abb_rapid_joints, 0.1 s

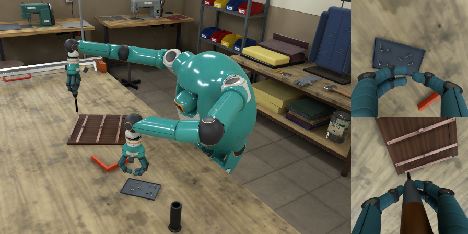R joints 65 79 -25 73 82 -103 -39, 522 -511 195, 4 3 -100, 70 71 5, 19, tips 0 -18 144, 12 16 145, -12 20 145. L joints 92 58 -76 101 -96 80 28, 505 161 73, 3 -1 -100, 81 -59 3, 7, tips 0 13 129, 12 -11 130, -12 -12 130. Torso joints 433. Base. Camera 950 1111 890, -49 -73 -47, -84 54 5
T_ROB_R: MoveAbsJ [64.7,79.5,-24.7,73.3,81.9,-103.0,-39.0], vmax, fine, tool0;
T_ROB_R: g_MoveTo 18.7;
T_ROB_R: Set_thumb [0.0,-18.0,143.6];
T_ROB_R: Set_index [11.5,16.1,144.9];
T_ROB_R: Set_middle [-11.5,19.5,145.4];
T_ROB_L: MoveAbsJ [92.3,57.9,-75.9,100.7,-96.0,79.6,27.7], vmax, fine, tool0;
T_ROB_L: g_MoveTo 6.9;
T_ROB_L: Set_thumb [0.0,12.8,129.4];
T_ROB_L: Set_index [11.5,-10.8,130.4];
T_ROB_L: Set_middle [-11.5,-11.7,130.2];
Set_torso [432.8];
Set_base [0.0,0.0,0.0];

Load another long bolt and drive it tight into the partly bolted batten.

T_ROB_R: MoveAbsJ [64.1,79.4,-24.8,73.1,81.4,-102.2,-38.9], vmax, fine, tool0;
T_ROB_R: g_MoveTo 4.0;
T_ROB_R: Set_thumb [0.0,8.9,130.3];
T_ROB_R: Set_index [11.5,-2.9,136.5];
T_ROB_R: Set_middle [-11.5,-4.6,134.4];
T_ROB_L: MoveAbsJ [90.1,55.7,-78.3,97.0,-96.8,77.0,28.9], vmax, fine, tool0;
T_ROB_L: g_MoveTo 6.6;
T_ROB_L: Set_thumb [0.0,12.9,129.3];
T_ROB_L: Set_index [11.5,-10.9,130.3];
T_ROB_L: Set_middle [-11.5,-11.8,130.2];
Set_torso [433.9];
Set_base [-0.1,0.3,0.0];
